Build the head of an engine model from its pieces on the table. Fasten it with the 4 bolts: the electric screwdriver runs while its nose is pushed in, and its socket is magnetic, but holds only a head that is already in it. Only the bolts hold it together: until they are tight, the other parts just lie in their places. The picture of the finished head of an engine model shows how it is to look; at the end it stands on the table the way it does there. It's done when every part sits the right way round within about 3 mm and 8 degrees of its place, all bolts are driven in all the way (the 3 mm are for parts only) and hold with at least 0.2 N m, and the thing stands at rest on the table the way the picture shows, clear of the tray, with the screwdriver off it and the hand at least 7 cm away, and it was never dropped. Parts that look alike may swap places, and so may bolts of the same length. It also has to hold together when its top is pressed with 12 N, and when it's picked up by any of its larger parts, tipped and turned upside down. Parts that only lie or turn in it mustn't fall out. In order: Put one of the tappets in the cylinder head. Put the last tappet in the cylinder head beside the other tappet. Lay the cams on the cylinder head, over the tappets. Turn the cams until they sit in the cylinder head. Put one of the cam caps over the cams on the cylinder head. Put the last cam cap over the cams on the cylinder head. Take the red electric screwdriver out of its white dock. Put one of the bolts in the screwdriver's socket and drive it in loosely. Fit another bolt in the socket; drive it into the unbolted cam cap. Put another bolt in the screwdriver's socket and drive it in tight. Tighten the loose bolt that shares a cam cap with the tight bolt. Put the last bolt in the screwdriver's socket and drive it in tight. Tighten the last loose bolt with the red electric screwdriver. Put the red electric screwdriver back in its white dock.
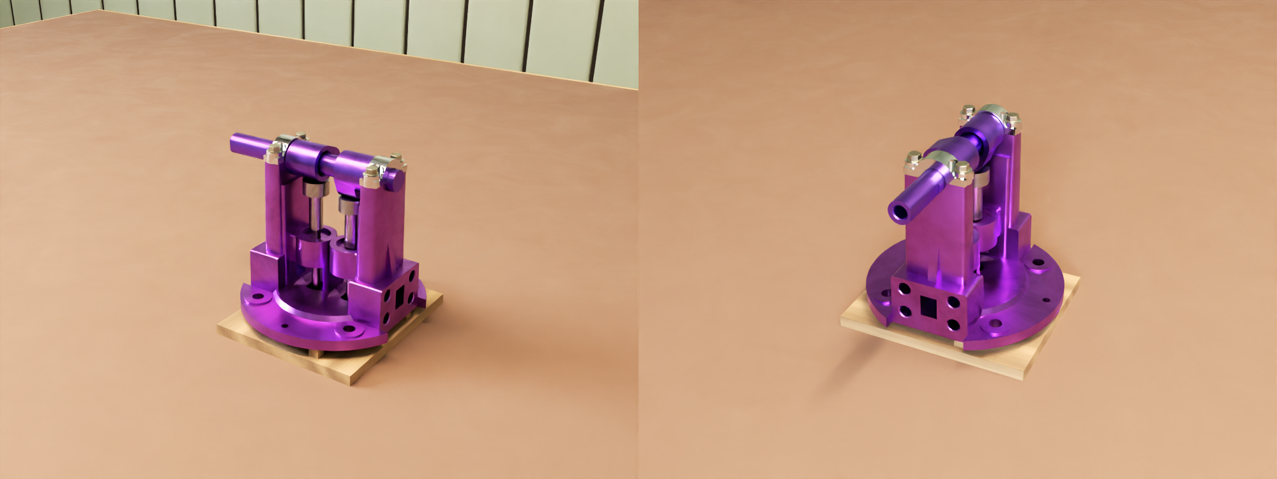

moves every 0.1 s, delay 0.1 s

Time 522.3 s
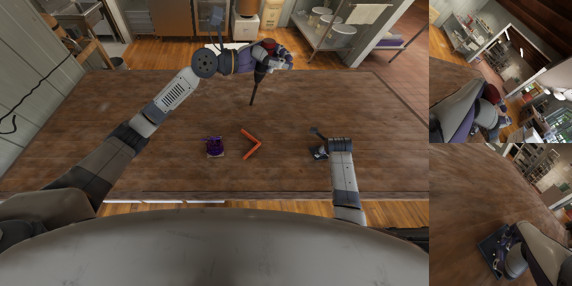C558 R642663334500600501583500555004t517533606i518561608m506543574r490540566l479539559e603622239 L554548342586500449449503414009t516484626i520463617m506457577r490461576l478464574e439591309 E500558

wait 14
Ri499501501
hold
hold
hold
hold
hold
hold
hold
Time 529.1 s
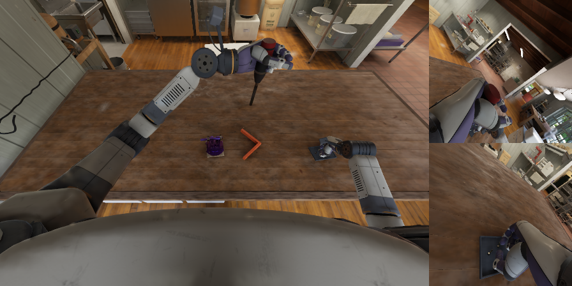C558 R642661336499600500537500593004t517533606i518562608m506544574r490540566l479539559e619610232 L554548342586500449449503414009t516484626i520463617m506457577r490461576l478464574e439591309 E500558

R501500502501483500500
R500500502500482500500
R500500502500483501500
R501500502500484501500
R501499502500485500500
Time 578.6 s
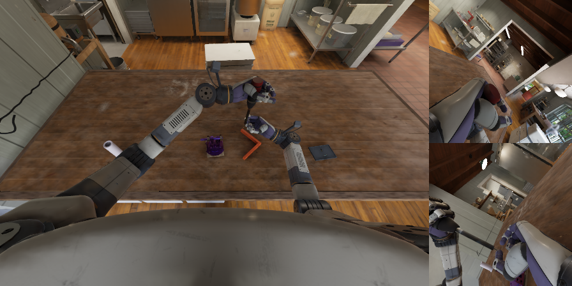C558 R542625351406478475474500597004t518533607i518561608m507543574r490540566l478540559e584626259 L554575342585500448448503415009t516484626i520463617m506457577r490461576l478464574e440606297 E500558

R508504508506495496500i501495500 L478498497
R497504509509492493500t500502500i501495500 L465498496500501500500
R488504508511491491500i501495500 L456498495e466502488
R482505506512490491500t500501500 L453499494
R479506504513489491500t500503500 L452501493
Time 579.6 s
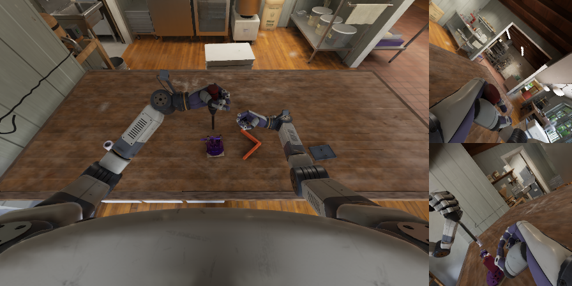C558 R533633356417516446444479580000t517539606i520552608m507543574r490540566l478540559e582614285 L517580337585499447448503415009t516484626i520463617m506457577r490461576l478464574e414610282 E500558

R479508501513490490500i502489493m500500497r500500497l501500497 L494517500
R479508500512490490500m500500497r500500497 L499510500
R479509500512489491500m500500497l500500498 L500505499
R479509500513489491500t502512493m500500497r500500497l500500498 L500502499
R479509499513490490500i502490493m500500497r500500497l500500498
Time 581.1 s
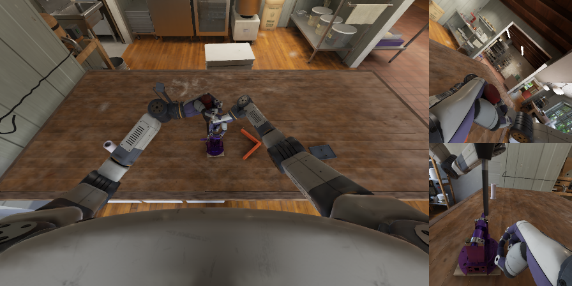C558 R506654354477583449403485520000t517540606i520550607m507545563r490543556l478542551e564602301 L512588336585499447447503415009t516484626i520463617m506457577r490461576l478464574e413613277 E500558

R498509495
R499505497
hold
hold
hold
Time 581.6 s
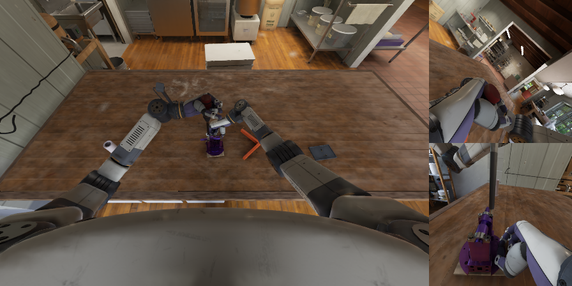C558 R504658351478584450403486519000t517540606i520550607m507545563r490543556l478542551e563604299 L512588336585499447447503415009t516484626i520463617m506457577r490461576l478464574e413613277 E500558

hold
hold
hold
hold
hold
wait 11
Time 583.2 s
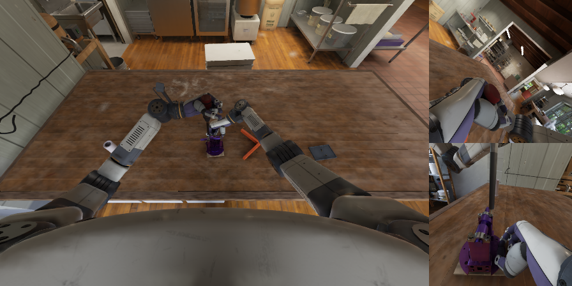C558 R504658351478584450403486519000t517540606i520550607m507545563r490543556l478542551e563604299 L512588336585499447447503415009t516484626i520463617m506457577r490461576l478464574e413613277 E500558

hold
hold
hold
hold
hold
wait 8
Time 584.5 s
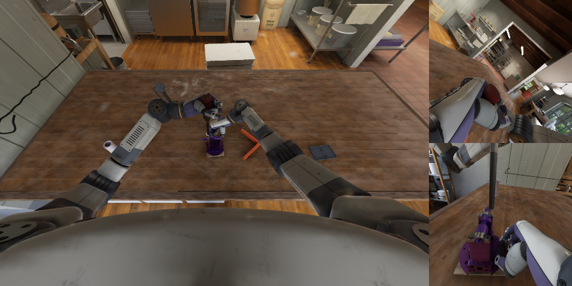C558 R504658351478584450403486519000t517540606i520550607m507545563r490543556l478542551e563604299 L512588336585499447447503415009t516484626i520463617m506457577r490461576l478464574e413613277 E500558

hold
hold
hold
hold
hold
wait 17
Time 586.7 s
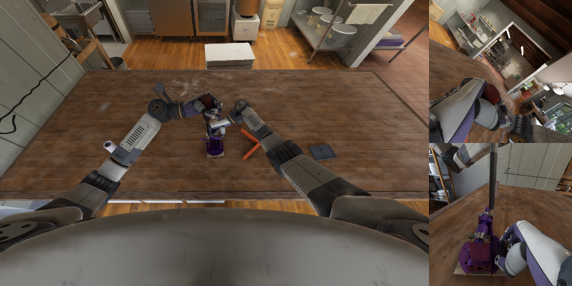C558 R504658351478584450403486519000t517540606i520550607m507545563r490543556l478542551e563604299 L512588336585499447447503415009t516484626i520463617m506457577r490461576l478464574e413613277 E500558

hold
hold
hold
hold
hold
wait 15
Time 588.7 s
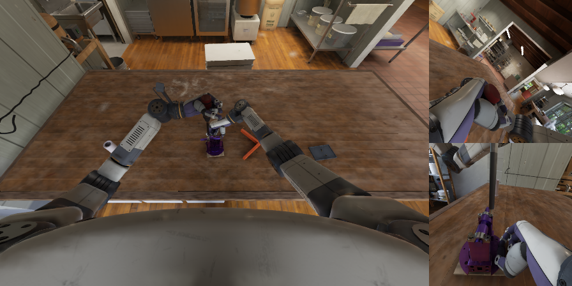C558 R504658351478584450403486519000t517540606i520550607m507545563r490543556l478542551e563604299 L512588336585499447447503415009t516484626i520463617m506457577r490461576l478464574e413613277 E500558

hold
hold
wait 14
L499500500
hold
L499500500
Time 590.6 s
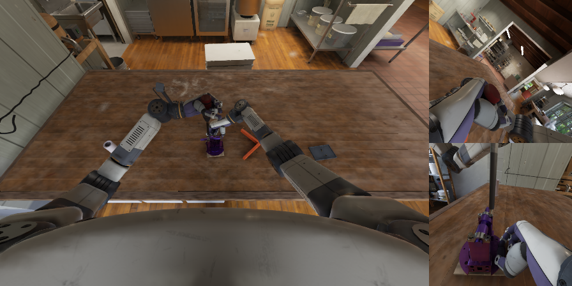C558 R504658351478584450403486519000t517540606i520550607m507545563r490543556l478542551e563604299 L512588336585499447447503415009t516484626i520463617m506457577r490461576l478464574e413613277 E500558

hold
L500500500
L500501500
L500501499
L500501499
L500501500
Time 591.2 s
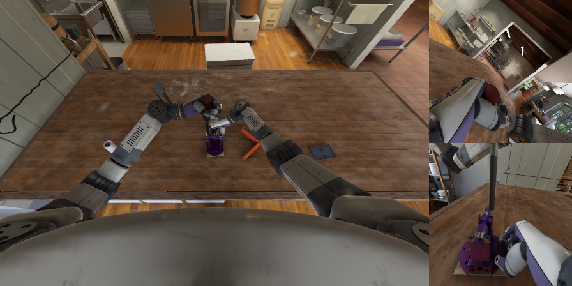C558 R504658351478584450403486519000t517540606i520550607m507545563r490543556l478542551e563604299 L512588336585499447447503415009t516484626i520463617m506457577r490461576l478464574e413613276 E500558

L500501500
L500501500
hold
L500501500
L500501499
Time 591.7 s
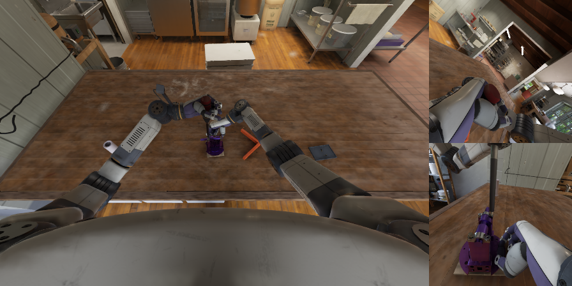C558 R504658351478584450403486519000t517540606i520550607m507545563r490543556l478542551e563604299 L512589336585499447447503415009t516484626i520463617m506457577r490461576l478464574e413614276 E500558

L500501499
L500501500
L500502500
hold
L500501500
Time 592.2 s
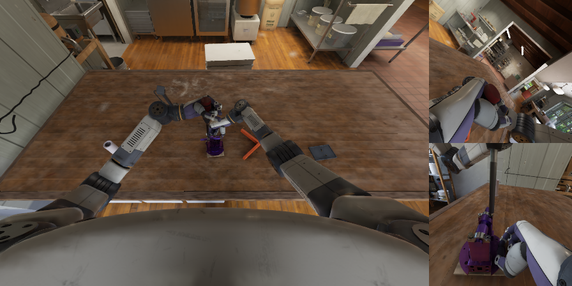C558 R504658351478584450403486519000t517540606i520550607m507545563r490543556l478542551e563604299 L512590336585499447447503415009t516484626i520463617m506457577r490461576l478464574e414614276 E500558

L500501500
L500499500
hold
hold
hold
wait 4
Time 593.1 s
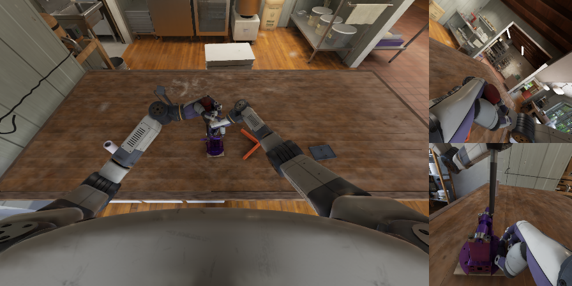C558 R504658351478584450403486519000t517540606i520550607m507545563r490543556l478542551e563604299 L512590336585499447447503415009t516484626i520463617m506457577r490461576l478464574e414614276 E500558

hold
hold
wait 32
L500500500
hold
L500501500
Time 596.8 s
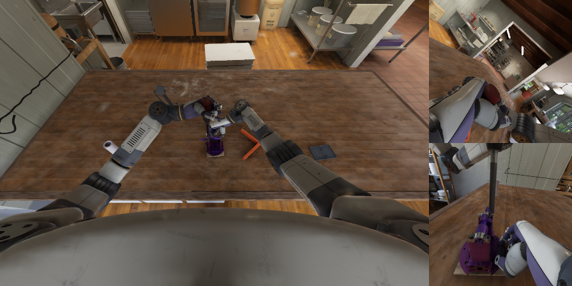C558 R504658351478584450403486519000t517540606i520550607m507545563r490543556l478542551e563604299 L512590336585499447447503415009t516484626i520463617m506457577r490461576l478464574e414614276 E500558

hold
hold
hold
hold
hold
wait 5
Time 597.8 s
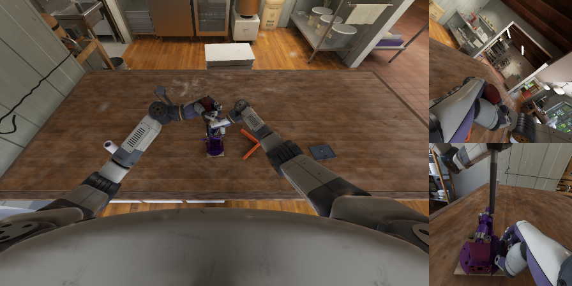C558 R504658351478584450403486519000t517540606i520550607m507545563r490543556l478542551e563604299 L512591336585500447447503415009t516484626i520463617m506457577r490461576l478464574e414614276 E500558

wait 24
L500501500
L500503500
hold
hold
L499503501
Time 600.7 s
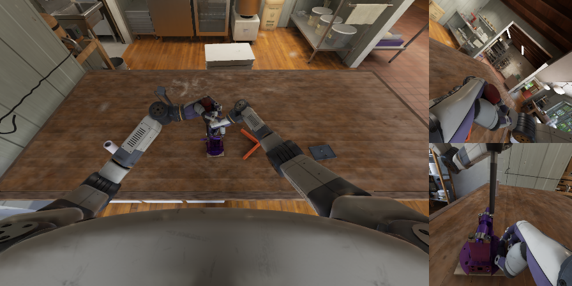C558 R504658352478584450403486519000t517540606i520550607m507545563r490543556l478542551e563604299 L512591336585500447447503415009t516484626i520463617m506457577r490461576l478464574e414614276 E500558

hold
L499503501
hold
L500504501
hold
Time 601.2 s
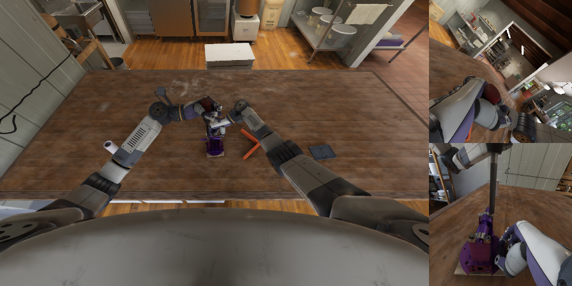C558 R504658352478584450403486519000t517540606i520550607m507545563r490543556l478542551e563604299 L512591336585500447447503415009t516484626i520463617m506457577r490461576l478464574e414614276 E500558

hold
L499503501
hold
L499504501
hold
